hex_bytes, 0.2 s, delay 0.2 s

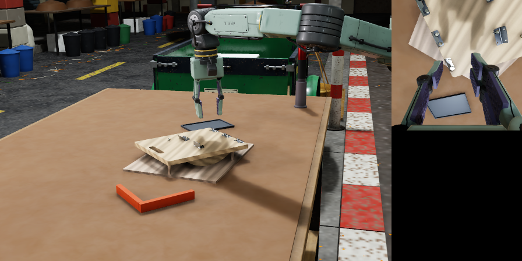R 31 370 1480, 4 100 1, -99 4 -17, 45. Base. Camera 483, -1 28 96, 100 2 0

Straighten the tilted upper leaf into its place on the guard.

86493F8478117E66C2A10800800800
